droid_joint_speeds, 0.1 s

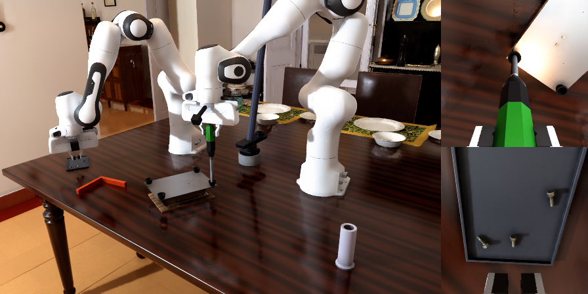R joints -11 23 -14 138 16 21 -103, 496 -583 54, 0 0 -100, -90 44 1, 10. L joints 33 -18 11 151 3 46 55, 356 81 250, 2 1 -100, 23 -97 0, 28. Camera 1250 854 632, -73 -59 -35, -63 78 -2

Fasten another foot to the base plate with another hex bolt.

[-0.03, 0.07, 0.04, -0.02, 0.04, -0.05, -0.03, 0.88, 0.00, 0.00, -0.01, 0.01, 0.00, -0.01, -0.01, 1.00]
